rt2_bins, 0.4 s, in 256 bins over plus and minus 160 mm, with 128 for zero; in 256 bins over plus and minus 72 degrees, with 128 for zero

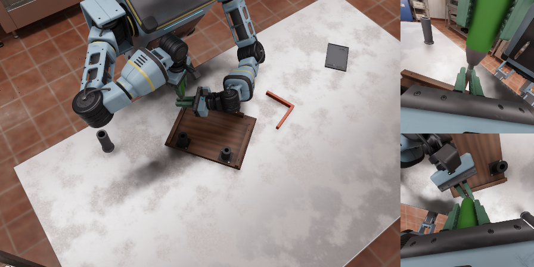R 342 -134 947, 5 6 -100, 49 -87 -2, 33. L 331 -140 847, -70 -65 -31, -68 73 1, 10. Base. Camera 986 -524 1961, -39 29 -88, 59 81 1

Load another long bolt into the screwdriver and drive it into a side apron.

0 128 128 128 128 128 128 255 130 127 127 127 128 148 254 128 128 128
